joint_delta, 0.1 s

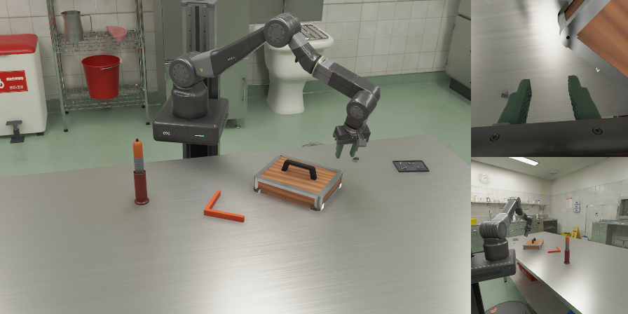R joints -68 68 41 15 84 45, 303 601 106, -33 -12 -94, 34 -94 0, 42. Torso joints 474. Base. Camera 2076 449 1005, -88 -11 -47, -14 99 1

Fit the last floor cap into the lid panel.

R459504499515495524496 B500500500
